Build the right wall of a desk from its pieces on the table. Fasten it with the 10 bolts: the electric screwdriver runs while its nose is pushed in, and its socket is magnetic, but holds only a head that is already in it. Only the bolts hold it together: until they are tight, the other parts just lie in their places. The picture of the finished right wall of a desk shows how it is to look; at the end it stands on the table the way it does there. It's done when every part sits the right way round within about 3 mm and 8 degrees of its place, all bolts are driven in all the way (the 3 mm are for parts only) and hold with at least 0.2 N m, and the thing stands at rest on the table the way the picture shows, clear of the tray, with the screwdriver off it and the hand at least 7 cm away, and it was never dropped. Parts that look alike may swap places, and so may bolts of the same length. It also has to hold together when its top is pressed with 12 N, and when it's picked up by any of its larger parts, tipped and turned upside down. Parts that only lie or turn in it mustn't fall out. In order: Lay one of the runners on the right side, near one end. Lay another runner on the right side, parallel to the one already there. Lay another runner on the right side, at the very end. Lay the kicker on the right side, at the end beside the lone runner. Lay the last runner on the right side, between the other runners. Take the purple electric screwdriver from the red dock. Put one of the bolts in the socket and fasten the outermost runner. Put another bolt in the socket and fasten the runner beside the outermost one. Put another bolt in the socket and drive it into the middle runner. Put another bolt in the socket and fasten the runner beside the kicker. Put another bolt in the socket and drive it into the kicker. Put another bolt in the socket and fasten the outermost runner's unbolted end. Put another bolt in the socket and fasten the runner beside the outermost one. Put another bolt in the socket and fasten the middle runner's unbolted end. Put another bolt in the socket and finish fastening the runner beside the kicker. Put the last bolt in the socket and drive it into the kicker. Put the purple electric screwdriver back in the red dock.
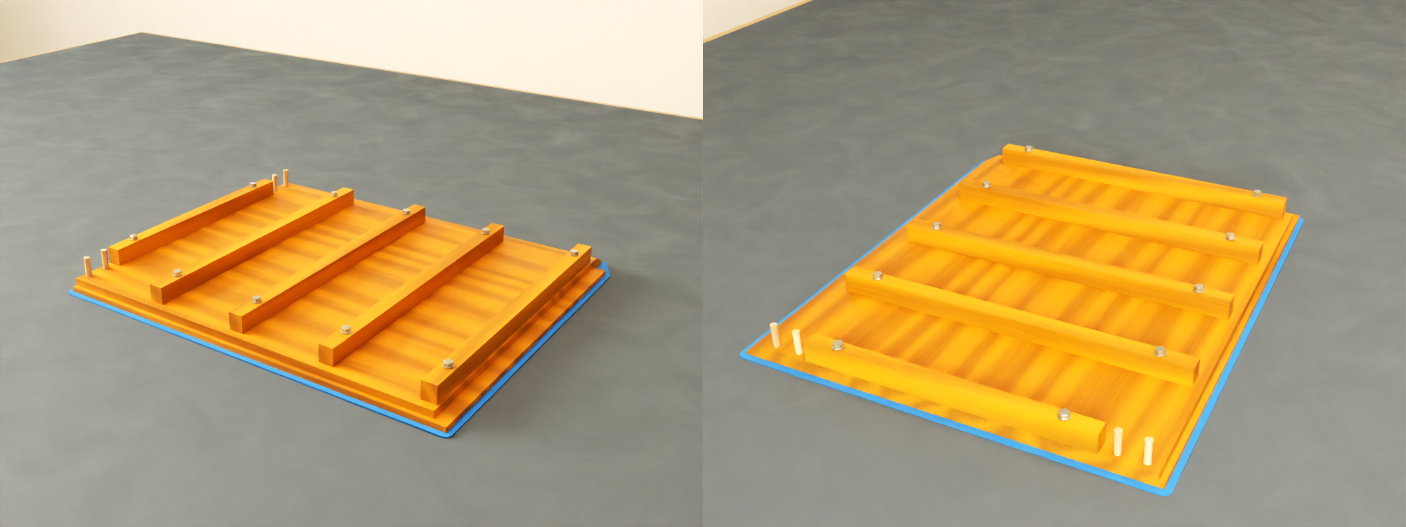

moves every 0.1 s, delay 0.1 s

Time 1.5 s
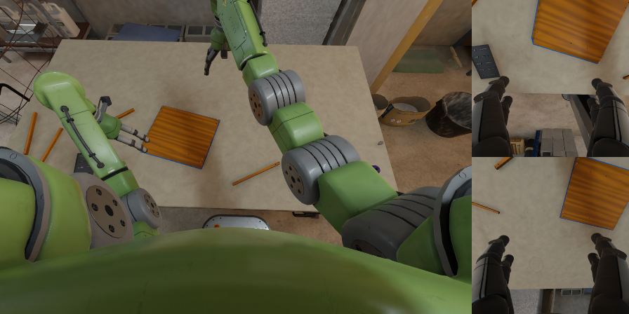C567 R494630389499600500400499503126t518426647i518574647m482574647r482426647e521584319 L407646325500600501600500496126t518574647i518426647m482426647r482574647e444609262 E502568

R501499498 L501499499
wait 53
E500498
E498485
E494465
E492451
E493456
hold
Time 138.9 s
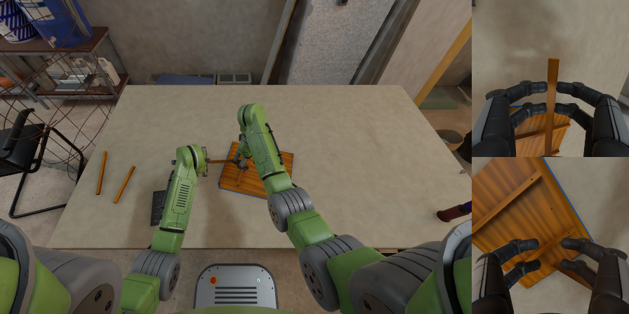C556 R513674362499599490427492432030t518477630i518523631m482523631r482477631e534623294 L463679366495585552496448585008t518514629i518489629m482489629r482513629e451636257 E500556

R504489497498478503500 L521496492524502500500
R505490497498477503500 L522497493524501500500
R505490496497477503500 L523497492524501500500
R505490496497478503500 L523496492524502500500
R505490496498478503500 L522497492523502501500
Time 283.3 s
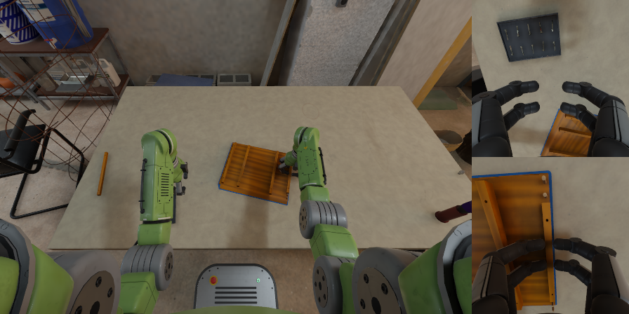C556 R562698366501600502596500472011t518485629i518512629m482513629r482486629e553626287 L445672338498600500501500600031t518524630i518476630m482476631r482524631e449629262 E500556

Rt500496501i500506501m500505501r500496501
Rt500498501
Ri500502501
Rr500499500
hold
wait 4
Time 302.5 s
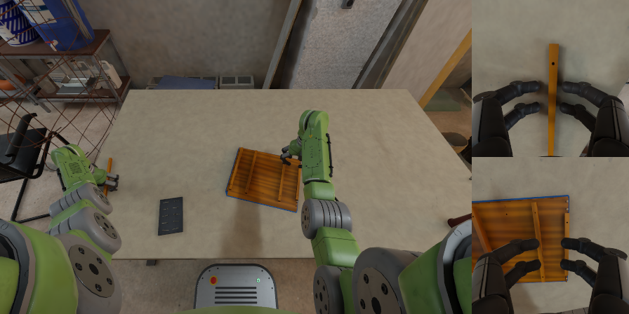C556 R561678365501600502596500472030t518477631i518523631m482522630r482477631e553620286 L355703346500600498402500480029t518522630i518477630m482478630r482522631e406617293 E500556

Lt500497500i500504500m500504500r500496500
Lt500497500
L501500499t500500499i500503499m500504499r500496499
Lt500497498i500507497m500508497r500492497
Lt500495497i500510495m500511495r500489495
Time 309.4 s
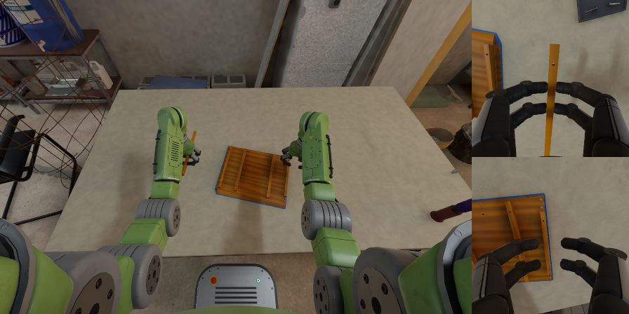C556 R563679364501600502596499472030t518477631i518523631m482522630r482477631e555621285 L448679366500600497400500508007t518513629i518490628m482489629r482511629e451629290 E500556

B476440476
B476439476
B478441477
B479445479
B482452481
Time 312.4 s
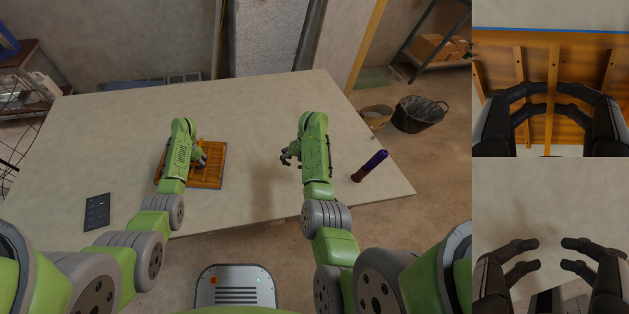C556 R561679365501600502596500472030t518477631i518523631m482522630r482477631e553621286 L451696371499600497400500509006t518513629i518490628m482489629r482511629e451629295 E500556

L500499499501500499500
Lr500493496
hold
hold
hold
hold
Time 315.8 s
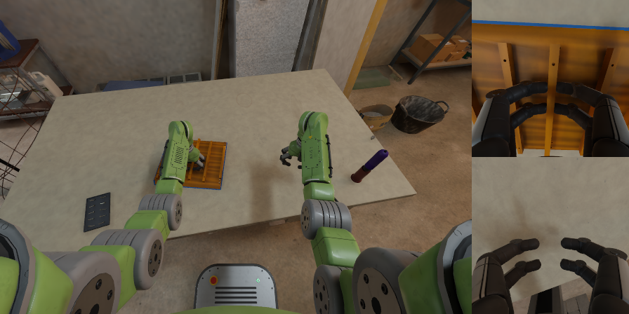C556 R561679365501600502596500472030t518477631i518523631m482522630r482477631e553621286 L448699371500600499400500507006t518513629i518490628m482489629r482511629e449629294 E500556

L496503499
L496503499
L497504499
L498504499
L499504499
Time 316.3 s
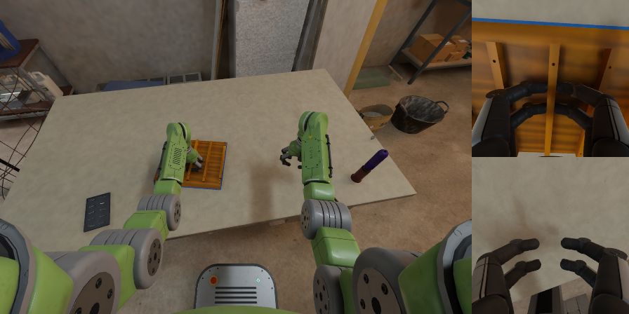C556 R561679365501600502596500472030t518477631i518523631m482522630r482477631e553621286 L446701371500600499400500506006t518513629i518490628m482489629r482511629e448630294 E500556

L500504499
L500505499
L500499499
Li500505498
hold
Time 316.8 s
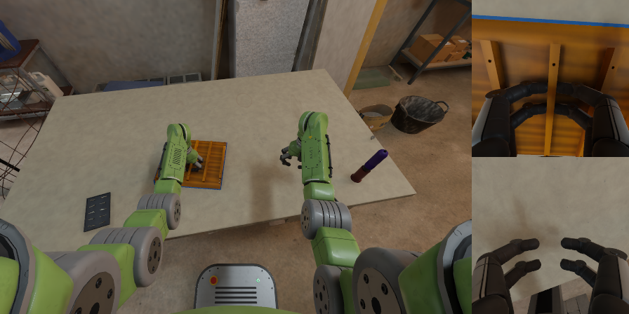C556 R561679365501600502596500472030t518477631i518523631m482522630r482477631e553621286 L445702372500600499400500506006t518513629i518490627m482489629r482511629e448630295 E500556

Lt500497498m500507496
hold
hold
hold
hold
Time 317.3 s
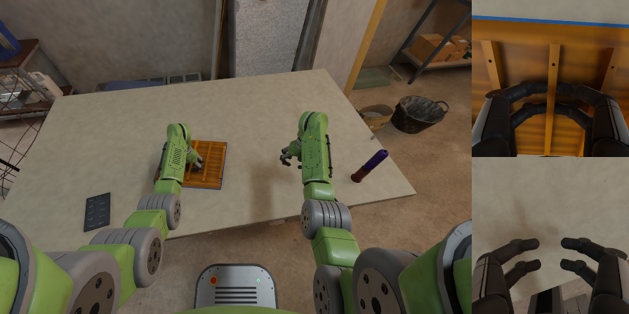C556 R561679365501600502596500472030t518477631i518523631m482522630r482477631e553621286 L446702372500600499400500506006t518513629i518490627m482489629r482511629e448630295 E500556

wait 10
Lr500493497
hold
hold
Li500505498
hold
hold
hold
L500499498500499500500
L500498498
L500497498501499500500
hold
hold
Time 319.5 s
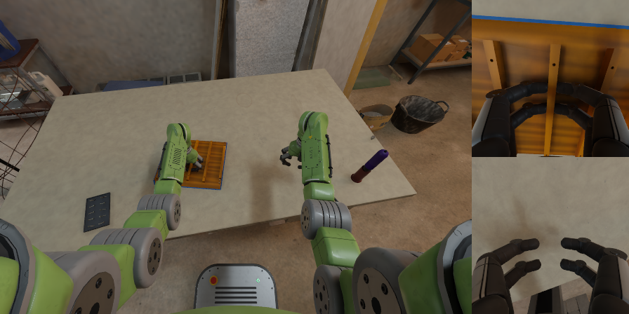C556 R561679365501600502596500472030t518477631i518523631m482522630r482477631e553621286 L446702371500600500400500505006t518513629i518490628m482489629r482511629e448630294 E500556

L500500498
L500502498m500508495
L499502498
L499502498
L499503498
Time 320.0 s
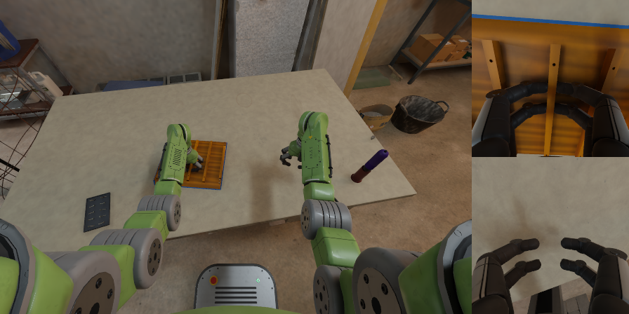C556 R561679365501600502596500472030t518477631i518523631m482522630r482477631e553621286 L446702371500600500400500505006t518513629i518490628m482489629r482511629e448630294 E500556

L500504498
L500499499
L499499499
Lr500492496
hold
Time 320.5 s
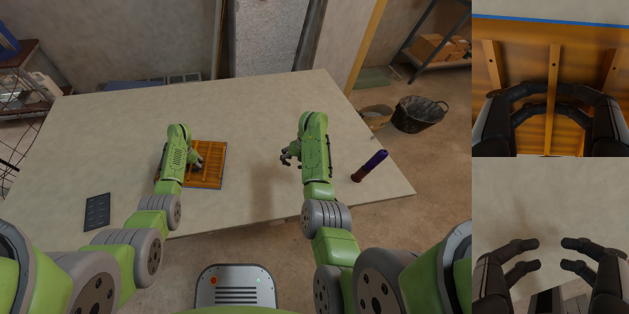C556 R561679365501600502596500472030t518477631i518523631m482522630r482477631e553621286 L446702372500600500400500505007t518513628i518490628m482489629r482511629e448630294 E500556

hold
hold
hold
hold
hold
hold
Lt500497499
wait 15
Lt500498499i500504498m500506497r500494497
L499500498t500499500i500502500m500503499r500497499
Lt500501500i500499500m500499500r500501500
Li500499500
L500500498t500502500i500498500m500498500r500502500
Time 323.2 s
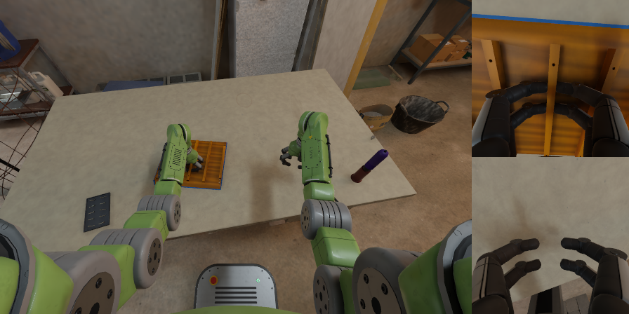C556 R561679365501600502596500472030t518477631i518523631m482522630r482477631e553621286 L446702372500600500400500505007t518513629i518489628m482488629r482512629e448630294 E500556

Lt500503500i500498500m500498500r500503500
Lt500506500i500494500m500495500r500506500
Lt500507502i500494501m500494501r500508501
Lt500506502i500494502r500507501
Lt500505503r500506502
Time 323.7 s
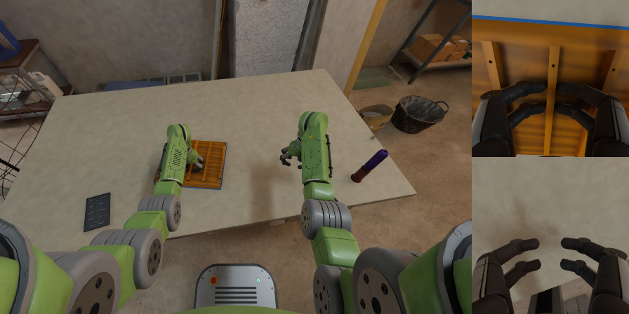C556 R561679365501600502596500472030t518477631i518523631m482522630r482477631e553621286 L446702371500600500400500505018t518518628i518484628m482483629r482517629e448630294 E500556

Lm500498501r500502501
Li500497502r500500501
hold
Lt500502502
Lt500502502r500499500
Li500497501
Lt500502502
L499501499500500500500i500497502
Lt500501502
hold
Lt500501502
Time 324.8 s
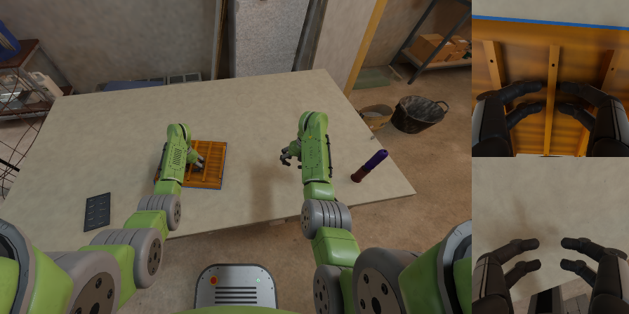C556 R561679365501600502596500472030t518477631i518523631m482522630r482477631e553621286 L446702372500600500400500505025t518521631i518480631m482480630r482520631e448630294 E500556

hold
hold
hold
hold
hold
hold
hold
hold
hold
hold
hold
hold
Li500499501
hold
Lt500502501
hold
hold
hold
Lt500501501
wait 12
Li500499501
hold
hold
hold
Lt500500501
hold
hold
hold
Lt500501500
hold
hold
hold
hold
hold
hold
Li500500501
L500501499t500500501
R501498499500501500500 Li500499501m500499500r500501500
R513492498500507500500 L500496498
R527485498500514500500 L500491498t500502500i500497501m500498500r500502500
R539479497500519501500 L500485500t500501500i500498500r500501500
R545476495499522501500 L501481500t500502499m500498500r500502500
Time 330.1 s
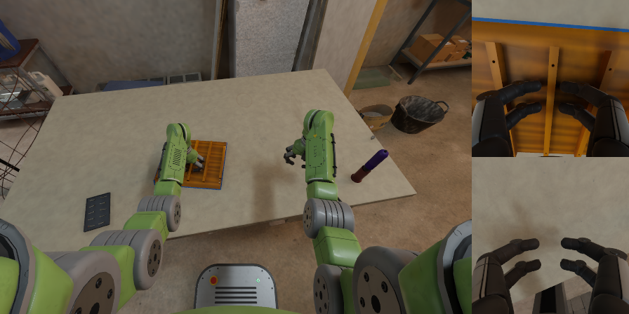C556 R567676365501600502593500463030t518477631i518523631m482522630r482477631e555620286 L446700371500600500400500505026t518521631i518479631m482479630r482521631e448630293 E500556

R547473494499524500500 L501481500r500501500
R544472494499524500500 L500482500t500501500r500501500
R543473494499523500500 L500486499
R543474494499523500500 L499490498
R543474495500523500500 L499494498
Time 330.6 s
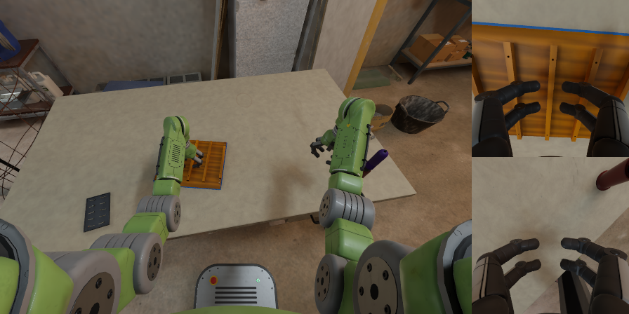C556 R590663363500600501570500429030t518477631i518523631m482522630r482477631e564614289 L446692372500600500400500505029t518523631i518478631m482477631r482523631e448629293 E500556

R543472497500523500500
R543472497499523500500
R543472495499523500500
R544474494499523500500
R544475494500523499500
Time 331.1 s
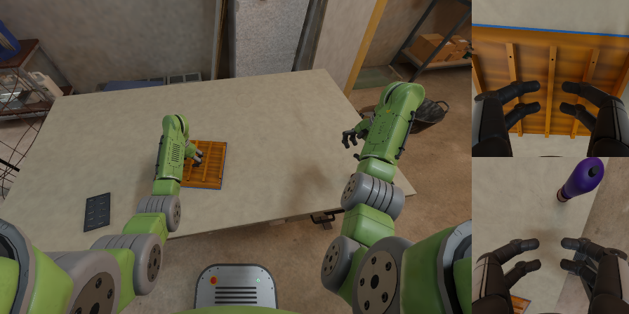C556 R613649361499600500534500406030t518477631i518523631m482522630r482477631e576604294 L446690371500600500400500505029t518523631i518478631m482477631r482523631e448629293 E500556

R540478495500521499500
R533481496500518499500
R519488497500511500500
R506495498
L499500499
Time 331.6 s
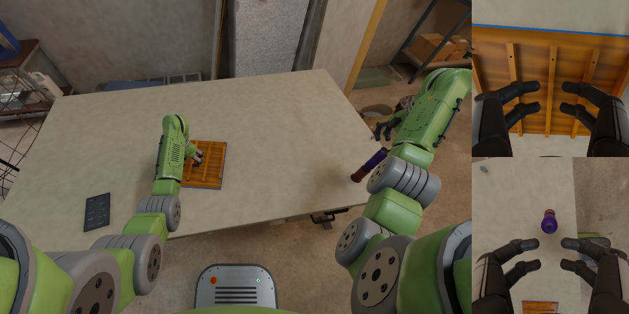C556 R632639359499600499501499400030t518477631i518523631m482522630r482477631e587595298 L445690371500600500400500505029t518523631i518478631m482477631r482523631e448629293 E500556

R498499499500500499500
hold
hold
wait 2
Rt500497504i500503504m500504504r500497504
Rt500487511i500516512m500516513r500484512
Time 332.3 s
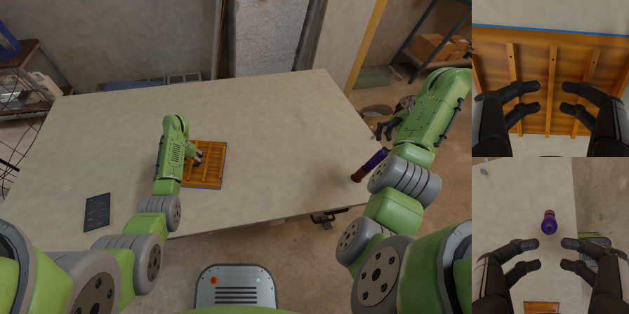C556 R633639359499600499501499400030t518477631i518523631m482522630r482477631e587595298 L446690371500600500400500505029t518523631i518478631m482477631r482523631e448629293 E500556

Rt500468516i500535516m500535517r500465516
Rt500460512i500544511m500544511r500456511
Rt500464505i500531505m500531505r500469505
Rt500479499i500519499m500519499r500481499
hold
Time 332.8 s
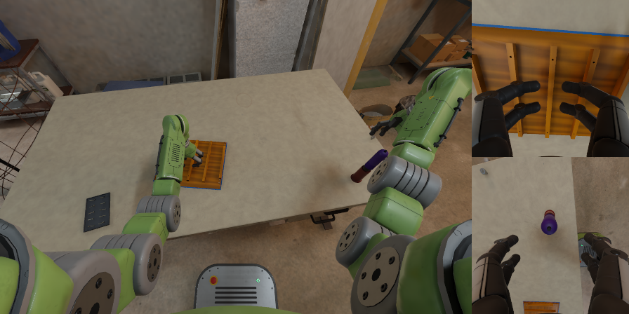C556 R633639359499600499501499400116t518435648i518567648m482567648r482433648e587595298 L446690371500600500400500505029t518523631i518478631m482477631r482523631e448629293 E500556

Rt500497499
hold
hold
hold
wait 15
R501499498t500505500i500496500m500497500r500504500
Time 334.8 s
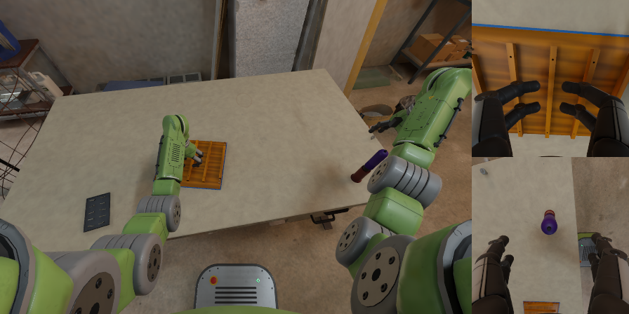C556 R633639359499600499501499400126t518426646i518574647m482573647r482427647e587595298 L446690371500600500400500505029t518523631i518478631m482477631r482523631e448629293 E500556

R505503499t500506500i500495500m500496500r500505500
R509506499500500499500t500508500i500492500m500492500r500508500
R511507500t500504500i500496500m500496500r500505500
R510508500t500506500i500493500m500494500r500507500
R508510500t500508500m500491500
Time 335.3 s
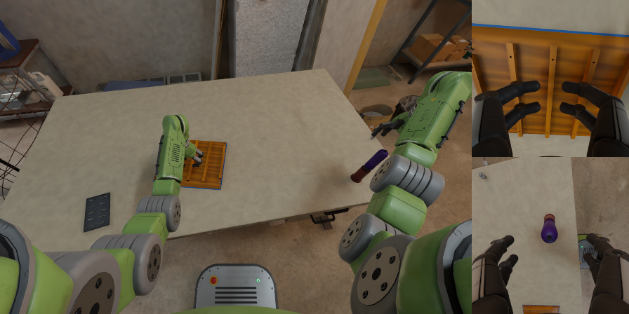C556 R636642359500600499501499400116t518434647i518566647m482566647r482435647e589595299 L446690371500600500400500505029t518523631i518478631m482477631r482523631e448629293 E500556

R506513500t500509500i500493500m500490500r500507500
R504517500t500507500i500490500m500490500r500511500
R501521499t500506500i500489500m500490500r500511500
R499523498t500505500i500489500m500490500r500511500
R499524497t500506500i500489500m500490500r500511500
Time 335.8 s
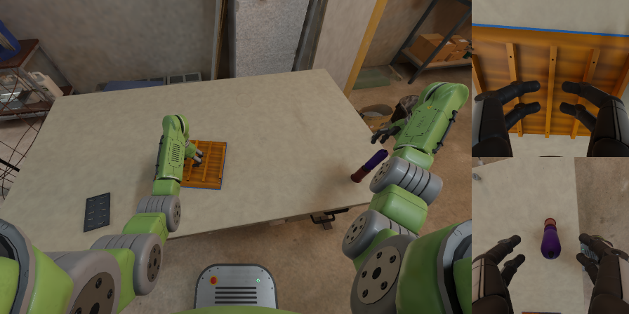C556 R640652360500600498501498400090t518446647i518552647m482551647r482449647e591598299 L446690371500600500400500505029t518523631i518478631m482477631r482523631e448629293 E500556

R499524498500500499500t500506500i500489500m500489500r500511500
R499524499t500507500i500489500m500489500r500512500
R499523498t500508500i500490500m500490500r500505500
R499519497t500508500i500495500m500495500r500505500
R499510498t500508500i500496500m500497500r500504500
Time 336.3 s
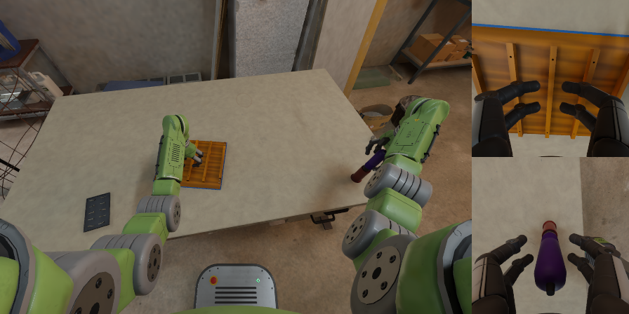C556 R640665359500600498501498400064t518457647i518537647m482536647r482462647e590604298 L446690371500600500400500505029t518523631i518478631m482477631r482523631e448629293 E500556

Rt500501499i500497499m500497499
Rt500506499i500487498m500487498r500512498
Rt500514497i500477494m500477494r500523494
Rt500523495i500470490m500470490r500531490
Rt500499501i500510502m500510502r500491502
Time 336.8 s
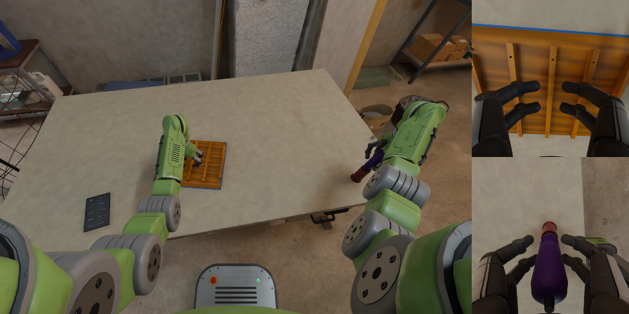C556 R640667359501600498501498400033t518471645i518520643m482519644r482480644e590605298 L446690371500600500400500505029t518523631i518478631m482477631r482523631e448629293 E500556

Rm500520505r500481505
R499500499t500488503i500524505m500525505r500478504
R499503499i500510501m500510501r500491501
R499503499i500502500m500501499r500499499
R499503499
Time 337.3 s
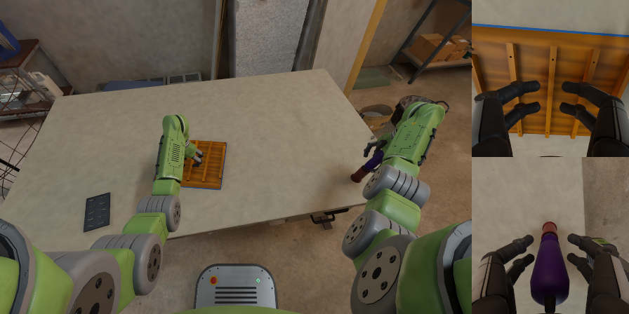C556 R640668359501600498501498400054t518466646i518536647m482537647r482464647e590605298 L446690371500600500400500505029t518523631i518478631m482477631r482523631e448629293 E500556

R500503499
R500503498m500499500r500501500
R499502498
R498502498
R498503498
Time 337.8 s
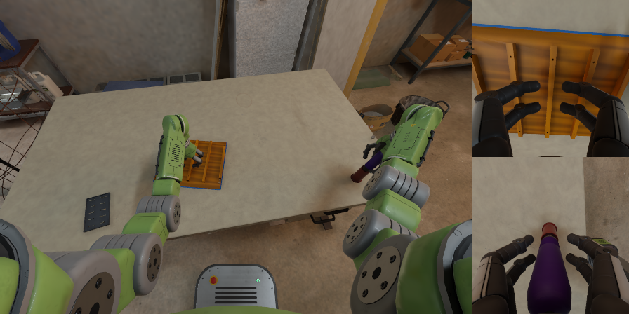C556 R640670359501600498501498400053t518466646i518535647m482534646r482466646e590606298 L446690371500600500400500505029t518523631i518478631m482477631r482523631e448629293 E500556

R498503499
R499502499
R499498498
R499498498
hold
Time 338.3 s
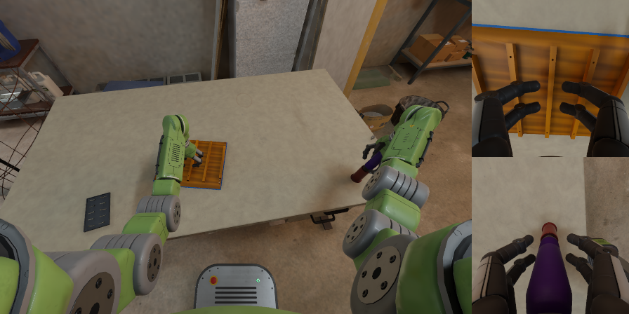C556 R640670359501600498501498400053t518466646i518535647m482534646r482466646e591606298 L446690371500600500400500505029t518523631i518478631m482477631r482523631e448629293 E500556

hold
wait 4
Rt500505500i500495500m500495500r500505500
R499500499501500500500
Rt500505500i500495500
Rt500505500i500495500m500495500r500505500
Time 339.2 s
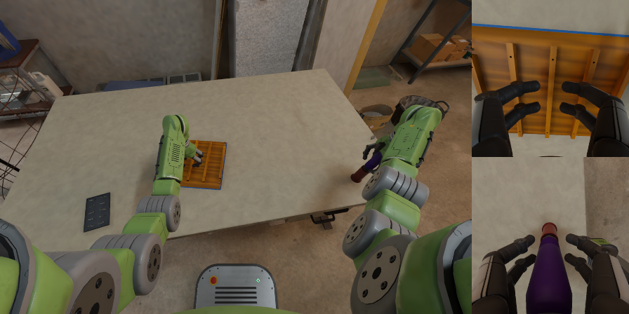C556 R640670359501600499501499400046t518469647i518532647m482531646r482469646e590606298 L446690371500600500400500505029t518523631i518478631m482477631r482523631e448629293 E500556

Rt500505500i500495500m500495500r500505500
Rt500505500i500495500m500495500r500505500
Rt500505500i500495500m500495500r500505500
Rt500505500i500495500m500495500r500505500
Rt500505500i500495500m500495500r500505500
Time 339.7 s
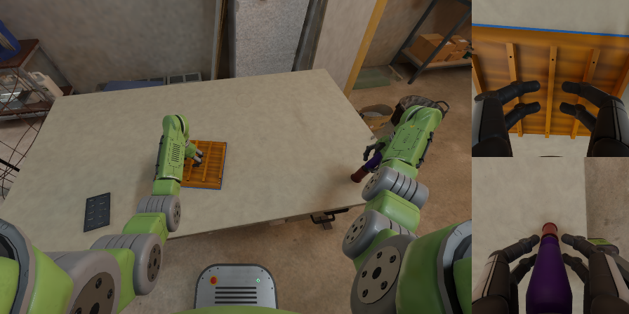C556 R640670359501600499501499400032t518477646i518525647m482524646r482476646e590607298 L446690371500600500400500505029t518523631i518478631m482477631r482523631e448629293 E500556

Rt500505500i500495500m500495500r500505500
Rt500505500i500495500m500495500r500505500
Rt500505500i500495500m500495500r500505500
Rt500502500i500495500m500495500r500499500
Rt500499500i500495500m500499500r500499500
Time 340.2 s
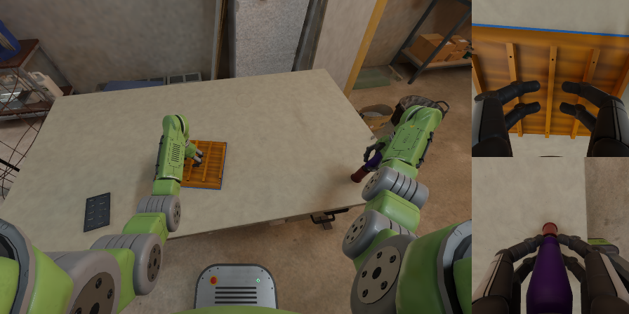C556 R640670359501600499501499400018t518484647i518517647m482518647r482481647e590607298 L446690371500600500400500505029t518523631i518478631m482477631r482523631e448629293 E500556

Ri500495500
Ri500494500m500501500
Rt500506498i500494497m500492497r500508497
Rt500514495i500484492m500481493r500519493
Rt500520491i500474485m500472487r500529487
Rt500520490i500473484m500472485r500529486
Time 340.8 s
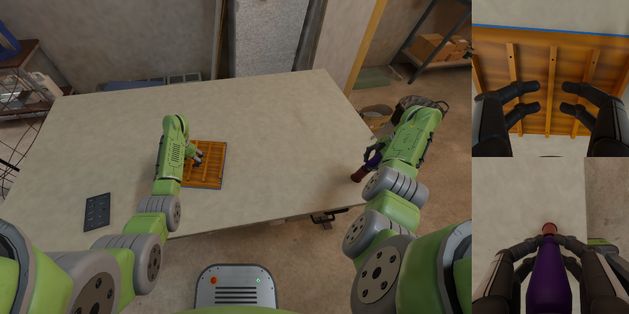C556 R640670359501600499501499400011t518485646i518512646m482515646r482482646e590607298 L446690371500600500400500505029t518523631i518478631m482477631r482523631e448629293 E500556

Ri500474486
Rt499516492m500473486
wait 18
R499497499
R499494499
R499488499
R499481499
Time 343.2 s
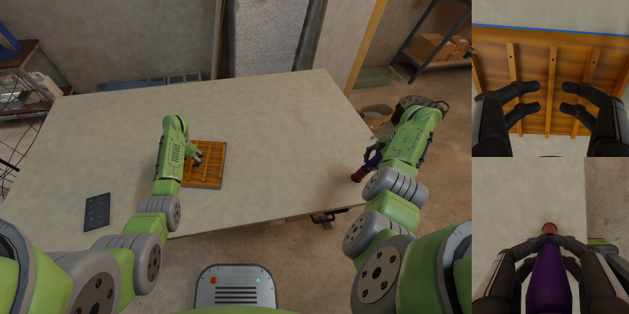C556 R640670359500600499501499400005t520489645i518510645m482514646r482483646e590607298 L445690371500600500400500505029t518523631i518478631m482477631r482523631e448629293 E500556

R499473499
R500468499500501500500
R500464499
R499463499
R499463498 L500496499
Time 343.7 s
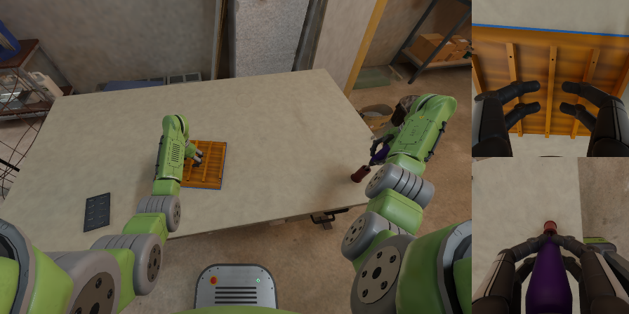C556 R640658359501600499500499400004t520489645i518510645m482514646r482483646e590602298 L445690371500600500400500505029t518523631i518478631m482477631r482523631e448629293 E500556

R499464498 L500490499
R488470498 L500485499
R470476498 L500482498500501500500t500499500
R456485498 L502482494500506500500
R450491498 L505484489500512500500i500501500r500499500
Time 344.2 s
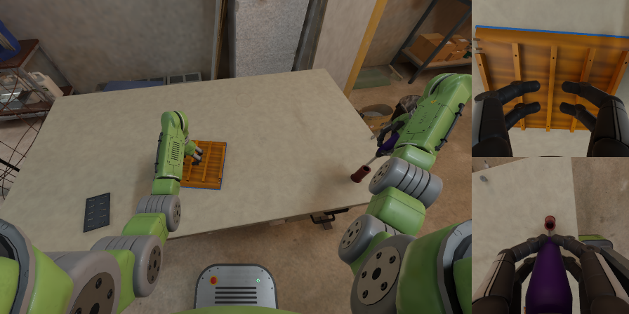C556 R635642359501600500500500400004t520489645i518509645m482514646r482483646e588597297 L446685371500600500400500505029t518523631i518478631m482477631r482523631e447629293 E500556

R448496497 L508488484499517500500t500498499i500503499m500502499r500498499
R446497497 L510492481499520500500t500496498i500506497m500506498r500494498
R445499497e471502489 L512495480499521500500t500494498i500509496m500509497r500491497
R445499497e471497488 L512496480500521501500t500494498i500509496m500510496r500491496e505504486
R445500498e472495488 L511494480500521501500i500506498m500506498r500494498
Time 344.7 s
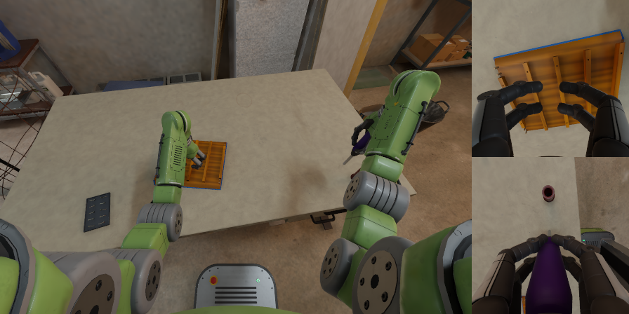C556 R609641358501600500500500400004t520489645i518509645m482513646r482483646e573603292 L451681364500600499406500535019t518519629i518483629m482482629r482518629e450631287 E500556

R445502498 L511496478499522500500t500504502i500496503m500496503r500504503e503508486
R446499499e477500492 L511493480499522500500t500503503
R445503499 L512498477499522500500t500502502i500495503m500496503r500504503e503506485
R445499500 L512493479500521500500m500499501
R445501498 L512496477499521500500t500498500i500500501m500501500r500499500
